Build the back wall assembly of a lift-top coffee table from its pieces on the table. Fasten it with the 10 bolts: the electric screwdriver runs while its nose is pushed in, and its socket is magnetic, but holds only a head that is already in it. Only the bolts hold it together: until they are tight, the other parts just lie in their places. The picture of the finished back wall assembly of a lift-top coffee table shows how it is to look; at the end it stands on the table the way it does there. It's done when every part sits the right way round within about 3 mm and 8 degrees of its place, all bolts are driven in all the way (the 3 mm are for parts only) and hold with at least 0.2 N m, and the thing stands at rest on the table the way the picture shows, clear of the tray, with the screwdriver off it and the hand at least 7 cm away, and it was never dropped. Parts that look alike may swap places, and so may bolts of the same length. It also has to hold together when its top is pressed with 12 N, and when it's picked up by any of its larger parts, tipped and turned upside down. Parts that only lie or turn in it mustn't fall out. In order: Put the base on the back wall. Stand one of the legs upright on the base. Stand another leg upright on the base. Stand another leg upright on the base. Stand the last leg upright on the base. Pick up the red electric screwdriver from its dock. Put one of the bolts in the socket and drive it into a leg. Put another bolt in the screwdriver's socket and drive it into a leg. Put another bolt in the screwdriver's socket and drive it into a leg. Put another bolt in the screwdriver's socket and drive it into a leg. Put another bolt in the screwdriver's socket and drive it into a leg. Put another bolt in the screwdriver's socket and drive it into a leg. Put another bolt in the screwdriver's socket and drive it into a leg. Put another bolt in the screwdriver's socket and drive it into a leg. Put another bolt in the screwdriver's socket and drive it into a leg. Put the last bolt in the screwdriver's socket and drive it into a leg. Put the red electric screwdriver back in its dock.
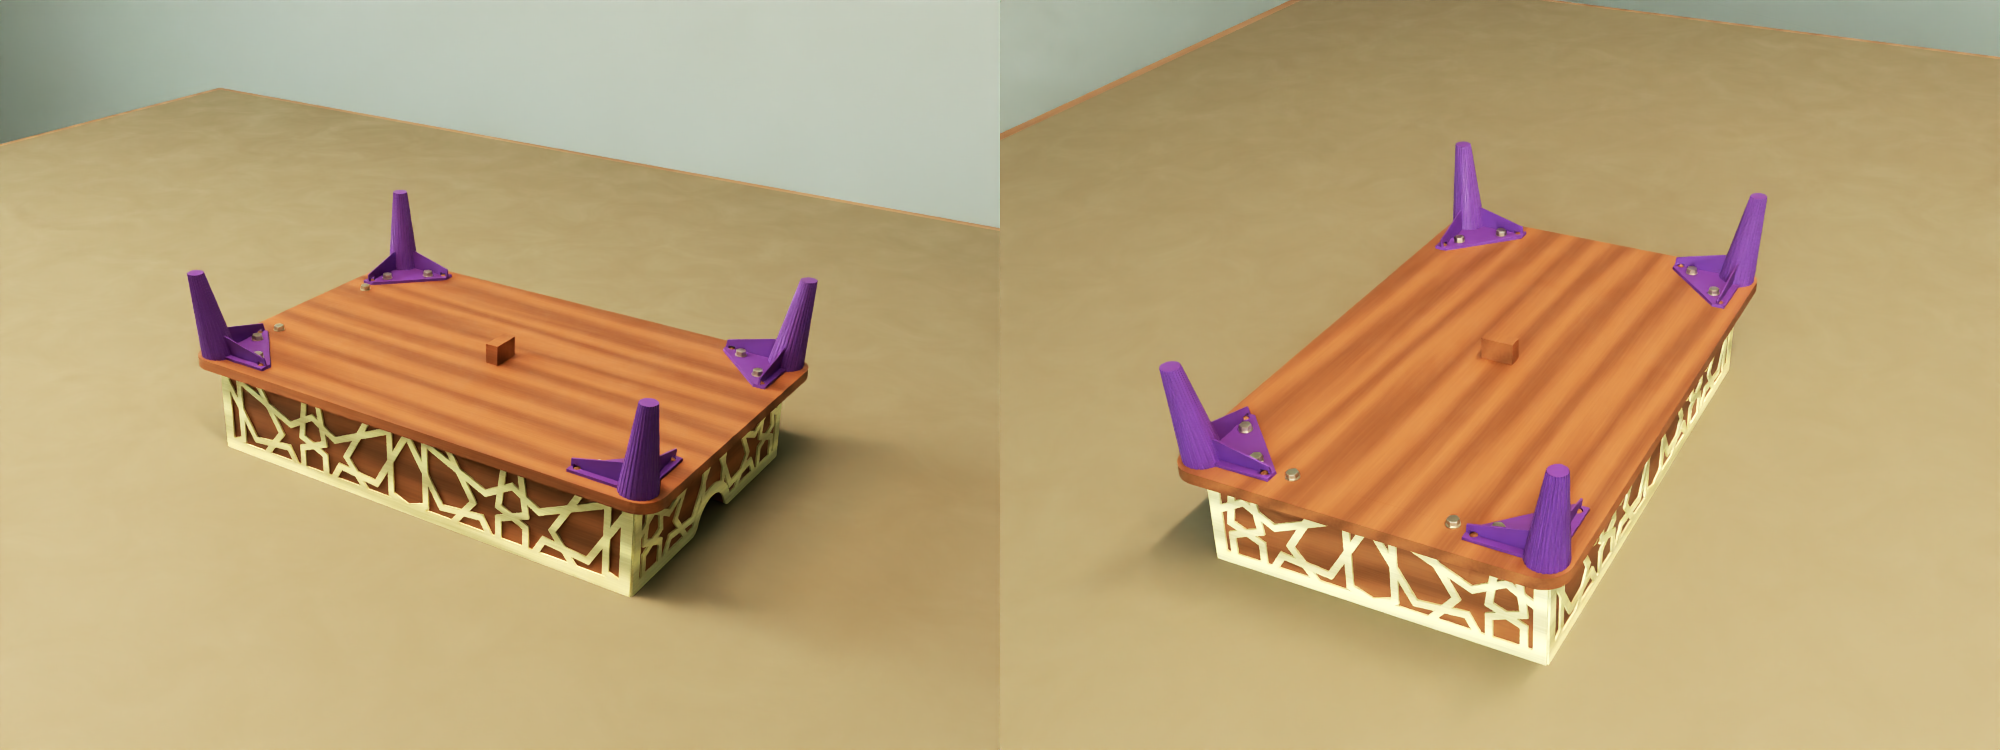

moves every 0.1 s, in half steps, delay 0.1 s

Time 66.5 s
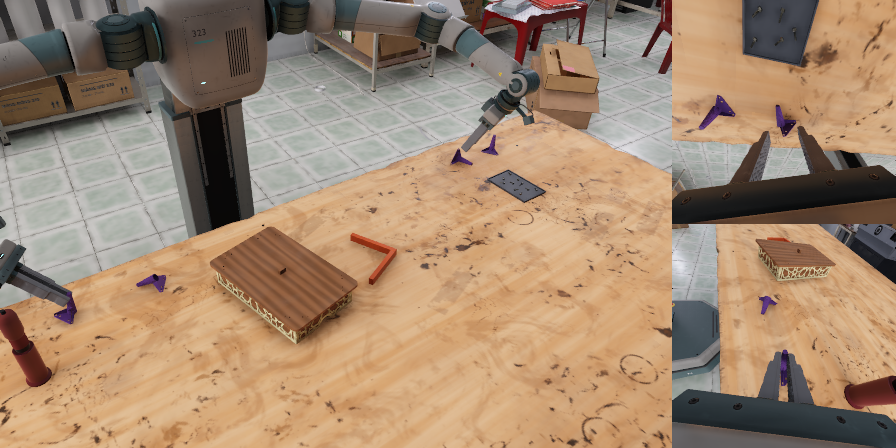C538 R349722463573569502516485402011e276621522 L604715625462588527441499419050e571632664

hold
R499500502
R499502502
R499504502
R500506503
R500508503
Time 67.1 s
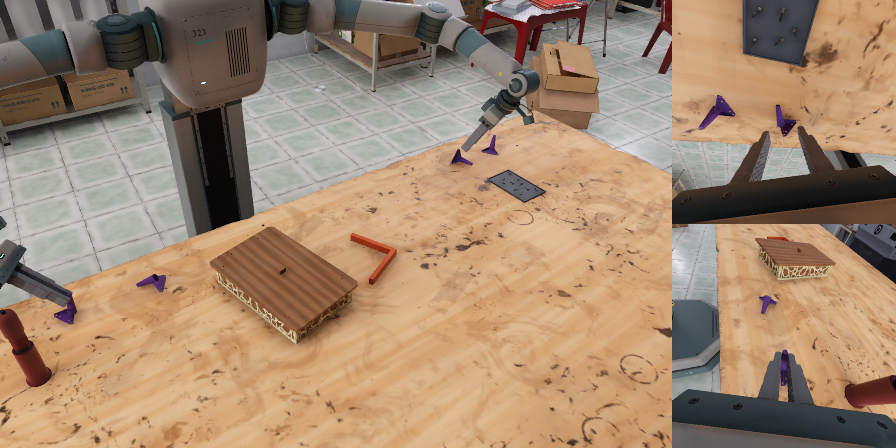C538 R349722463572569502516485402011e276621522 L604715625462588527441499419050e571632664

R499508502
R500508500
R500508500
R500508500
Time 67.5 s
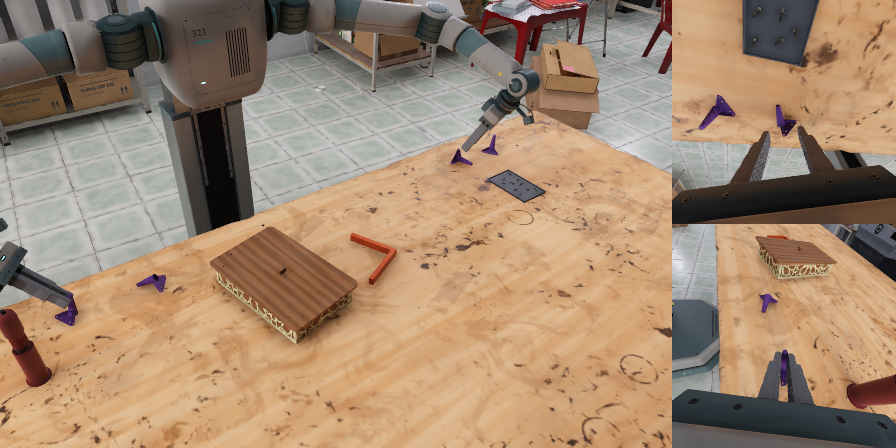C538 R349724463572569502516485402011e277621521 L604715625462588527441499419050e571632664

R499508502
R499498502
hold
hold
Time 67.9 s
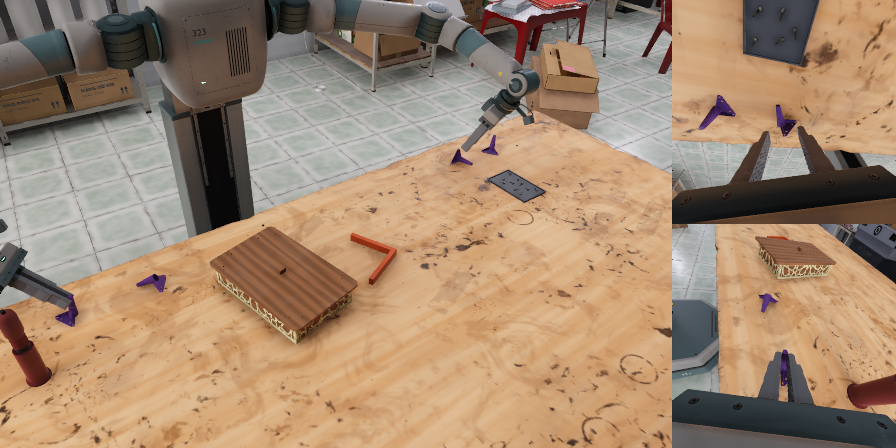C538 R349724463573568502516485402011e277621520 L604715625462588527441499419050e571632664

hold
hold
hold
R499498502500500500523
hold
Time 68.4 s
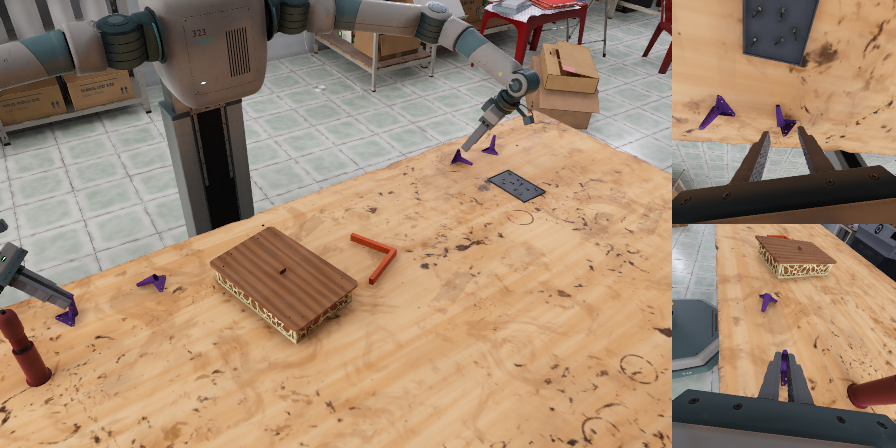C538 R349724463572569502516485402011e277621521 L604715625462588527441499419050e571632664

hold
hold
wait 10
R499484502
R497460500500500500504
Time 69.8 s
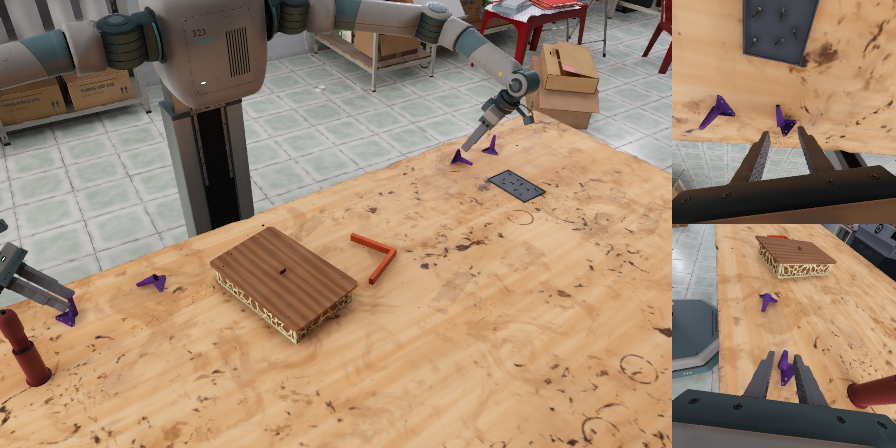C538 R349724463572569502516485402034e277621521 L604715625462588527441499419050e571632664

R499448502496496505500
R500450503491490511500
R503462502485482519500
R503476502480478525500
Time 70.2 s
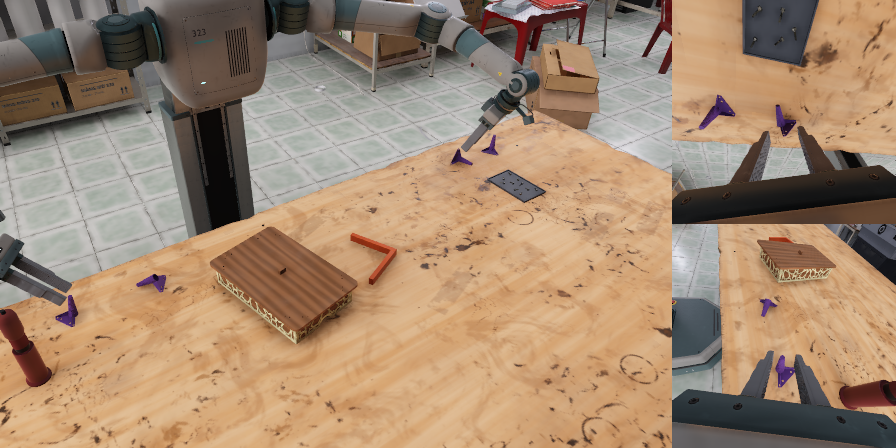C538 R349717463570571502519484403038e275620524 L604715625462588527441499419050e571632664

R502488501477474530500
R500494500477472533505
R500496500477470533500
R500496500480470532500
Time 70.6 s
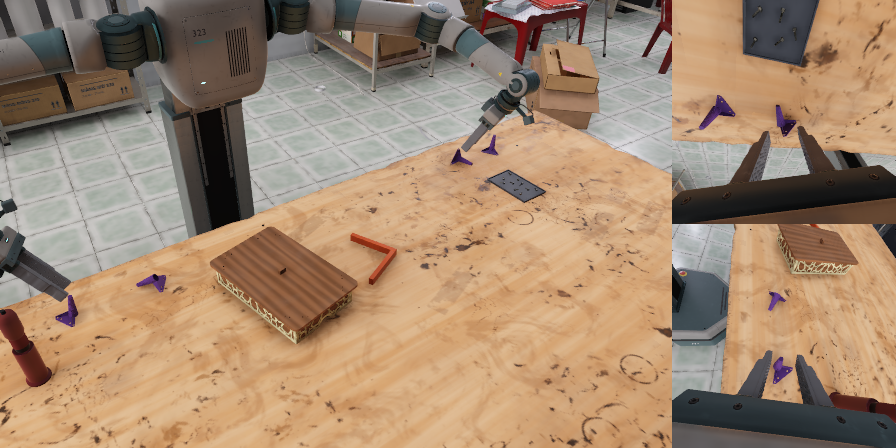C538 R350716463558581502535478409043e274618526 L604715625462588527441499419050e571632664

R502496501480468532500
R502496501481468534500
R502496501481468534500
R500494500484466533506
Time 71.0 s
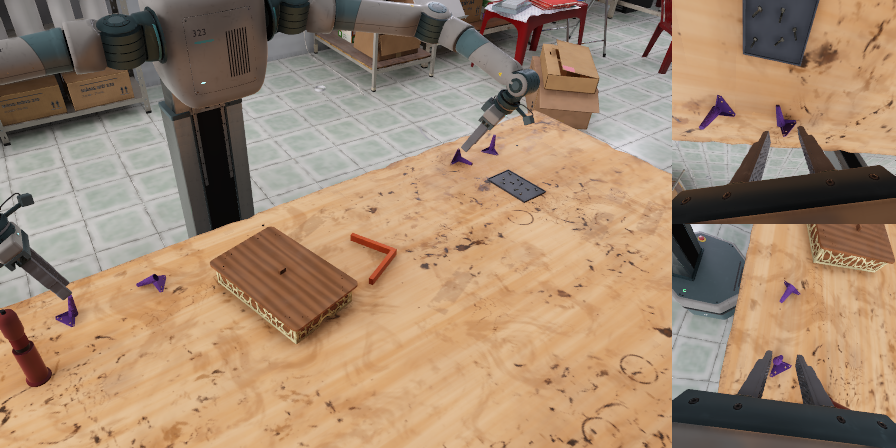C538 R350715463543590502553476419043e275618524 L604715625462588527441499419050e571632664

R500494500484466533500
R498494499487466533500
R500494500490466533500
R500496500491464534500
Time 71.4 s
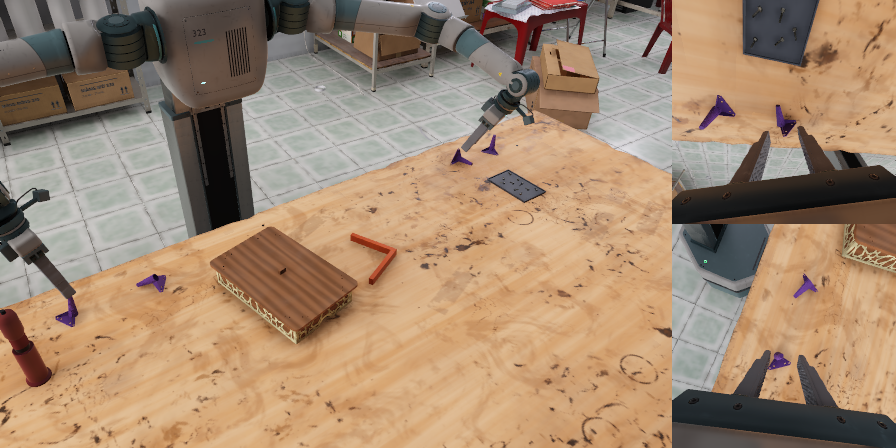C538 R350714463527596501570481432049e277618520 L604715625462588527441499419050e571632664

R500496500493464532500
R500500500493466532500
R497502500495470529500
R494504501496474525500
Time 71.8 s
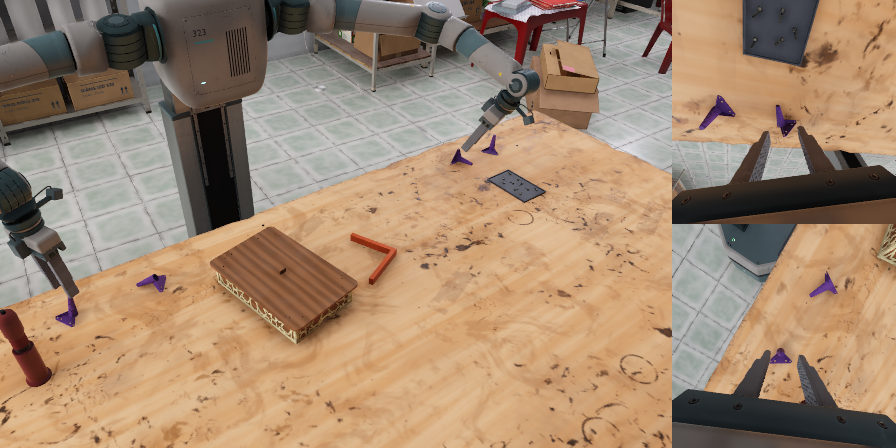C538 R350714463510600501584492446049e281619515 L604715625462588527441499419050e571632664

R494504501498482519500
hold
hold
hold
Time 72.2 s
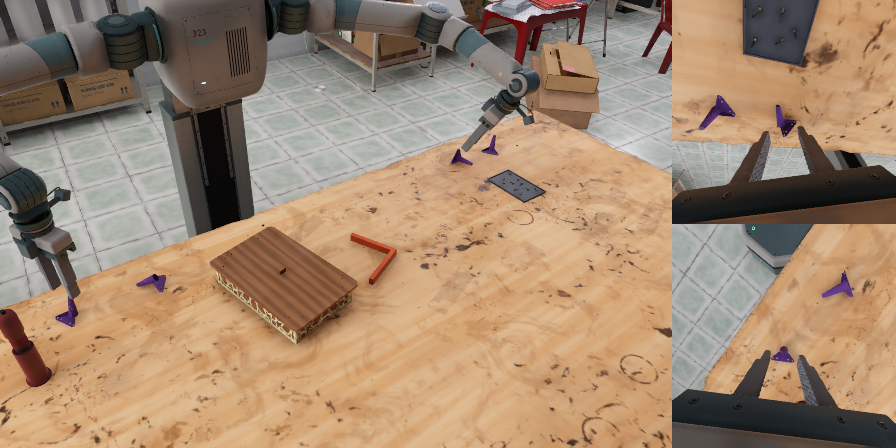C538 R350715463500600500589500455049e285620511 L604715625462588527441499419050e571632664

R499498502500498500500
hold
hold
hold
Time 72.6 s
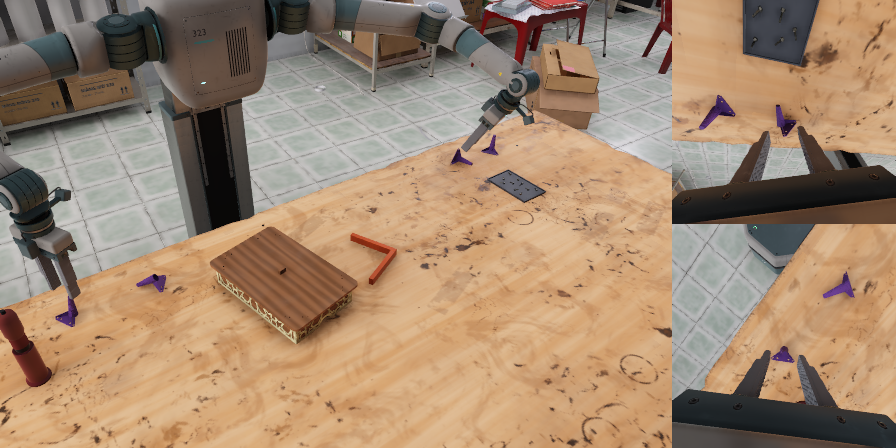C538 R350715463500600500590500456049e285620510 L604715625462588527441499419050e571632664

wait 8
R499504502500500500485
R500522500
R500538500
R500546500
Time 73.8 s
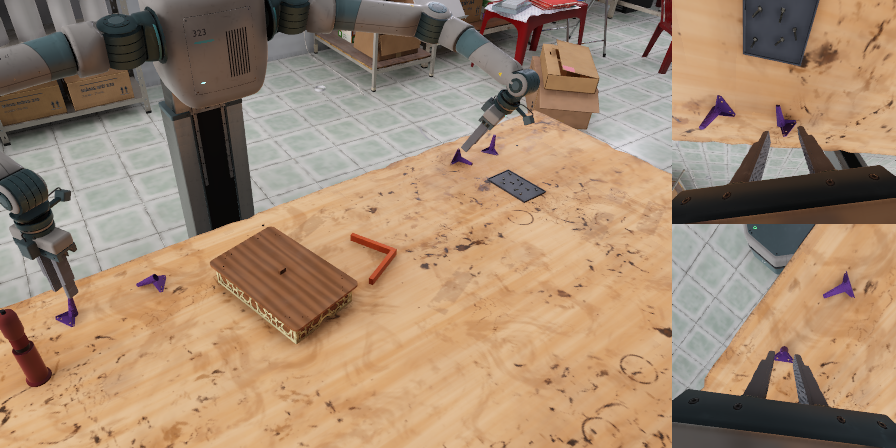C538 R350716463500600500590500456034e285620510 L604715625462588527441499419050e571632664

R500548500
R499544502
R499540502
hold
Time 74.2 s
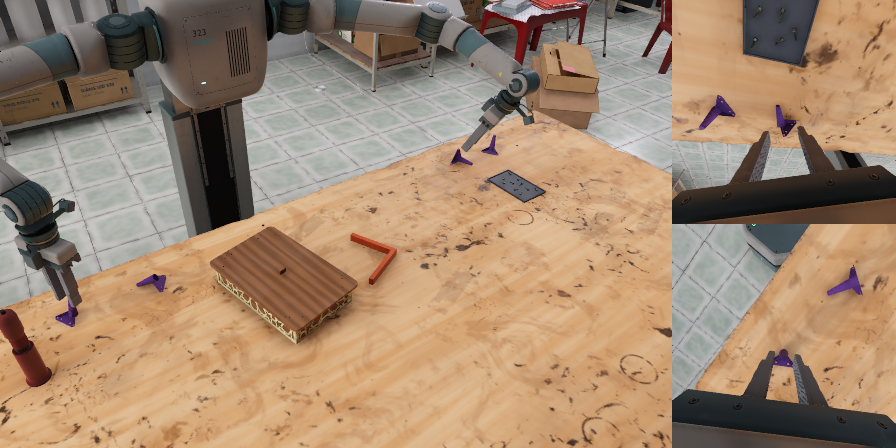C538 R350723463500600500590501456034e287622508 L604715625462588527441499419050e571632664

R499514502
hold
hold
hold
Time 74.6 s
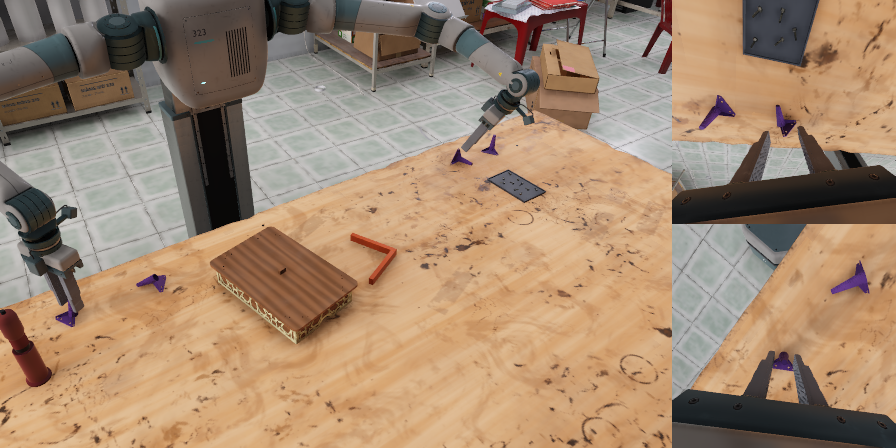C538 R350726463500600500590500456034e288623507 L604715625462588527441499419050e571632664

hold
R499498502500500500466
hold
hold
hold
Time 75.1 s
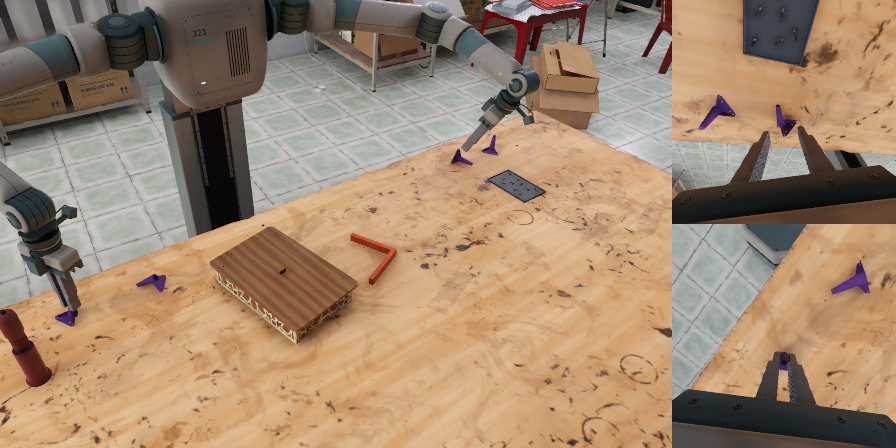C538 R350726463499600500590501456014e288623507 L604715625462588527441499419050e571632664

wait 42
R500496500
R500474500
R504450501
R518428506500492500500
R534422511500484500500
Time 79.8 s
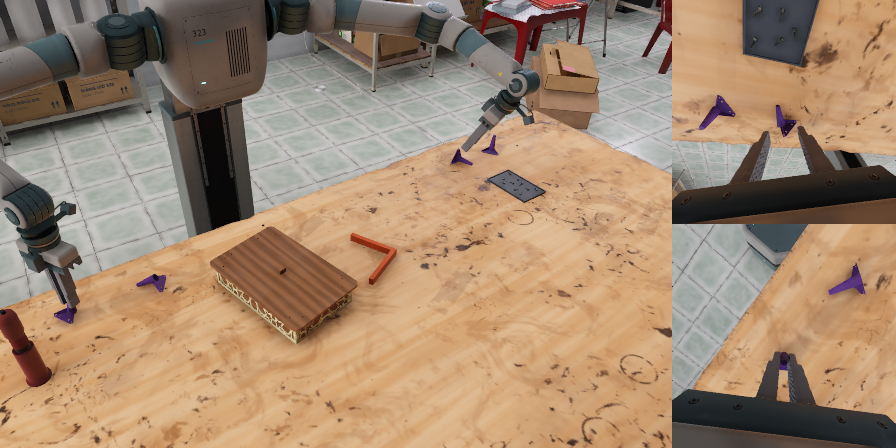C538 R350723463500600500590500456014e287622508 L604715625462588527441499419050e571632664

R549434518500470500500
R558452523500460500500
R564468525500452500500e528496471
R566478526500450500500
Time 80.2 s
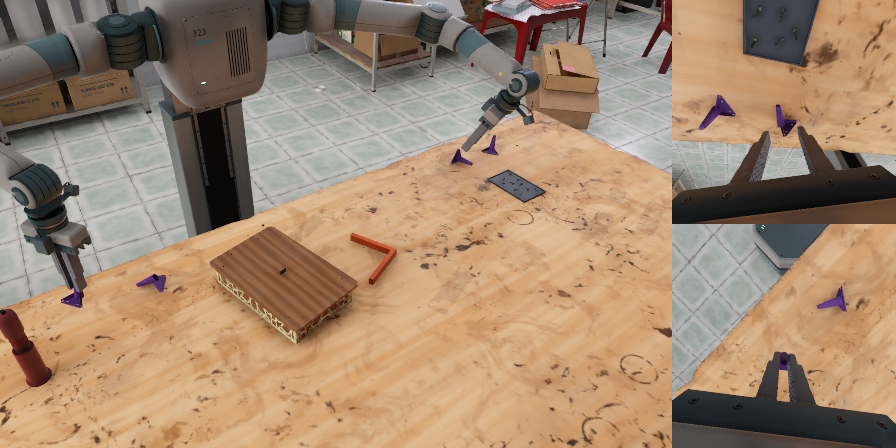C538 R357713465500600500595500470014e287621507 L604715625462588527441499419050e571632664

R568482527501448498500
R569486528501448498500
R569484528501448498500e541502461
R569484528500448500500
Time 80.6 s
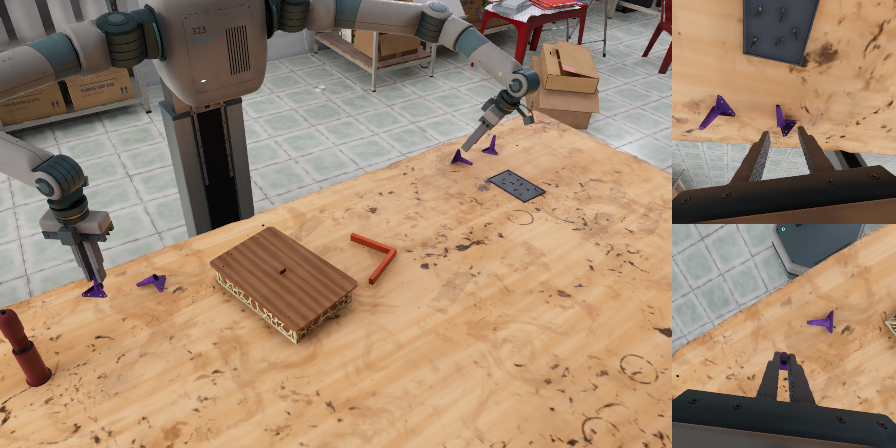C538 R368710469500600500600500496014e292621503 L604715625462588527441499419050e571631664

R568482527500448500500
R566482529500448500500
R568482527500448500500
R569482525501448498500
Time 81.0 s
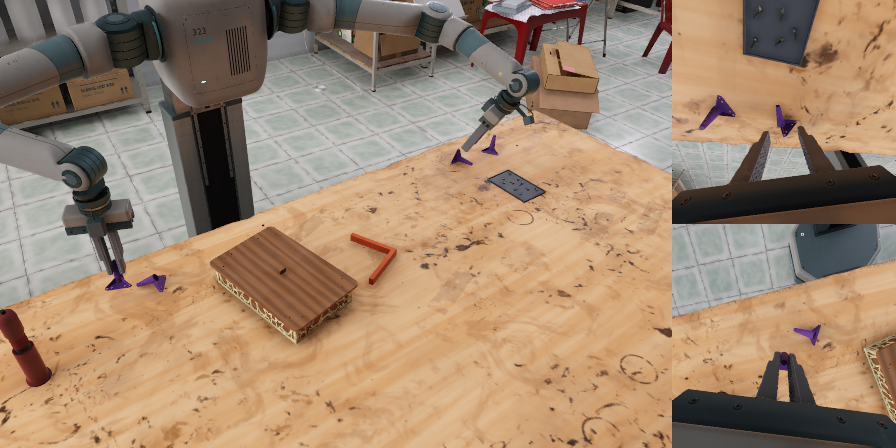C538 R378708473500600500597500523014e298621497 L604715625462588527441499419050e571631664

R571482522501448498500e559496457
R571484522501448498500
R570484524500448500500
R567484524500448500500
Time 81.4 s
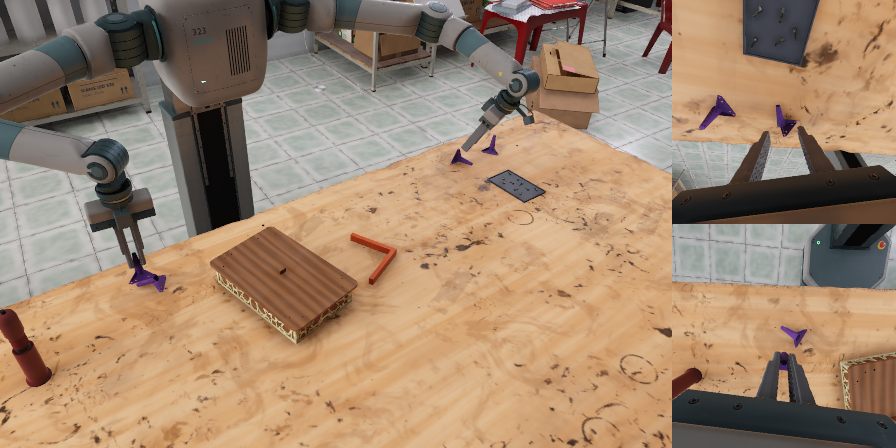C538 R389706476500600500587500549014e306621491 L604715625462588527441499419050e571631664

R569484525500448500500
R569484525500448500500
R569484525500448500500
R569484525498448499500e568492464
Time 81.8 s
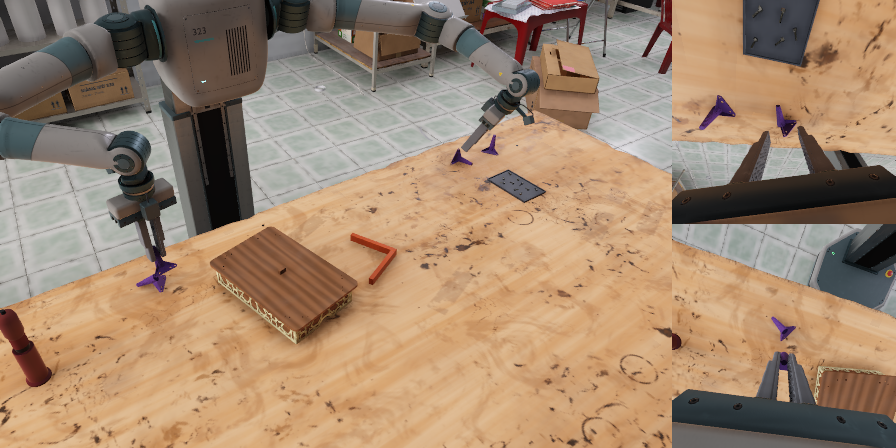C538 R400703480499600500571500571014e315621485 L604715625462588527441499419050e571631664

R568482527500448497500 Le501506496
R568482527501448498500e570490468
R565480527500448500500 Le501498493
R563486526500448500500e574500474
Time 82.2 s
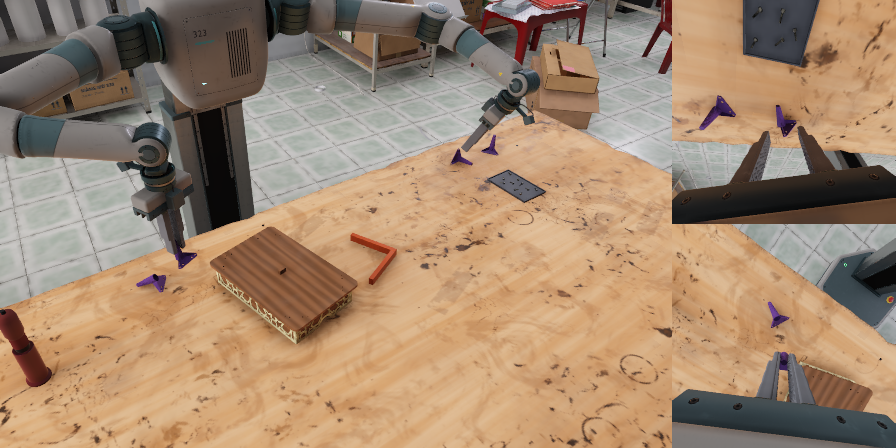C538 R410701484500600500549500587014e325619480 L604715625462588527441499419050e571632665

R566488523500448500500
R566498523500448500500
R560514521501450498500
R549528518500452500500
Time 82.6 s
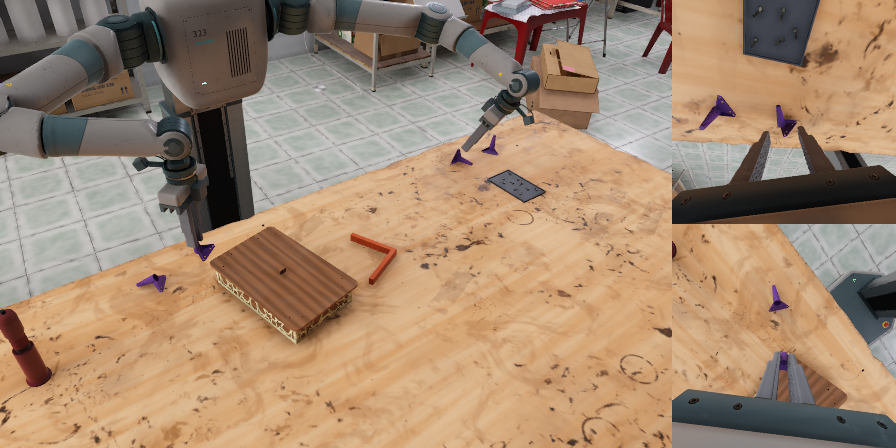C538 R421700487499600500523500597014e336619476 L604715625462588527441499419050e571632665

R533538513500458497500
R518538509498466499500
R506526505500478497500
hold
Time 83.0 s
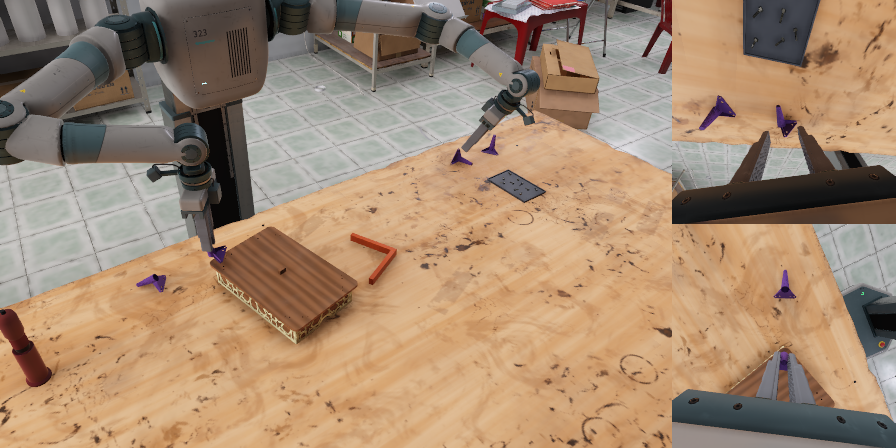C538 R426705489500600500502500600014e343622475 L605715625462588527441499419050e571632665

R499506502500494500500
R497502500
hold
hold
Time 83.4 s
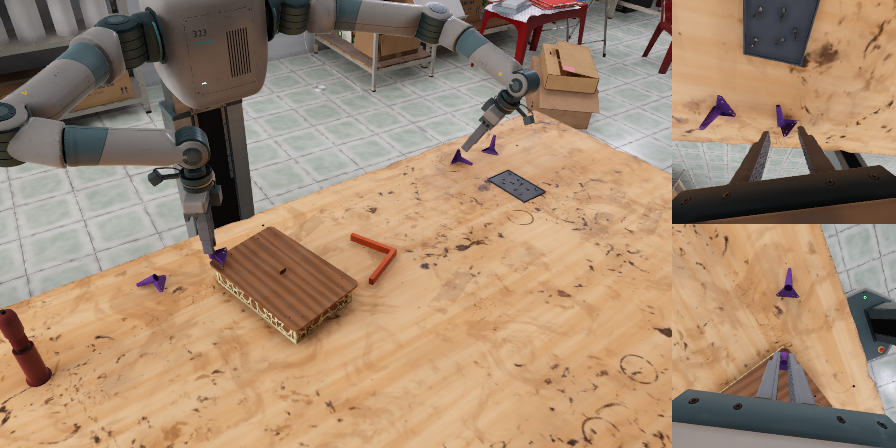C538 R426706489500600500498500600014e344623474 L604715625462588527441499419050e571632665

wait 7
R500506503
R503514502499500502500
R503520502
R502520501
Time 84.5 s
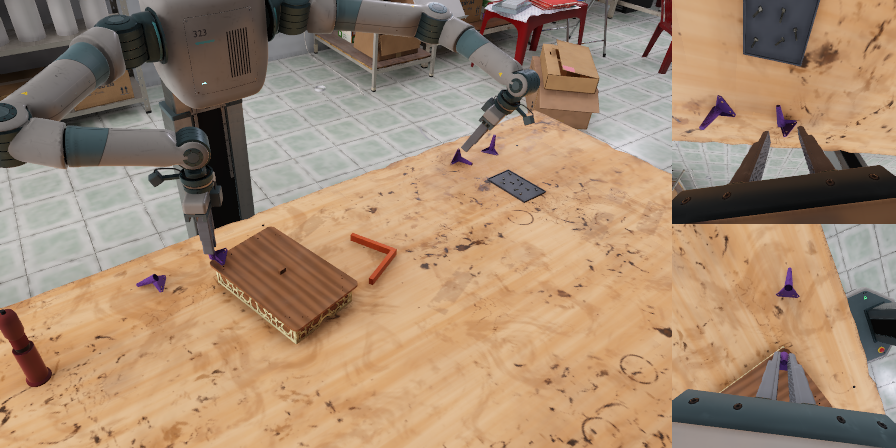C538 R426707489499600500498500600014e345623474 L604715625462588527441499419050e571632665

R497514500
R496508502498500499500
R496502502
hold
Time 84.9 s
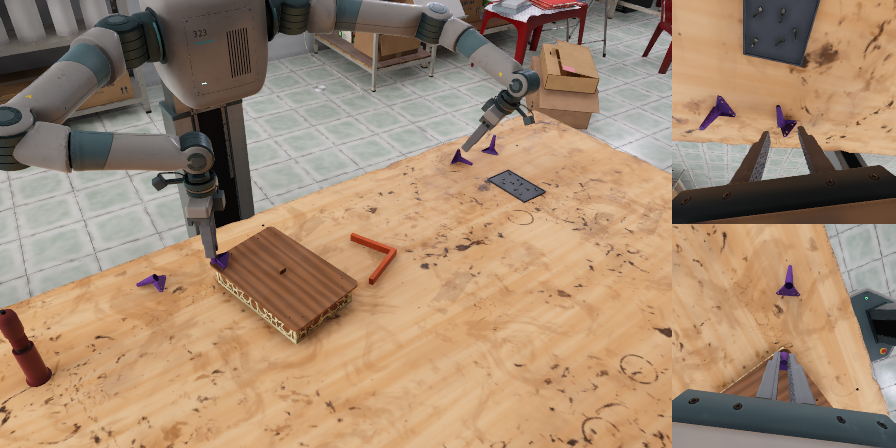C538 R427710489499600499498501600014e346625474 L605715625462588527441499419050e571632665

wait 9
R497500500
R496502499500498500500
hold
R494504498
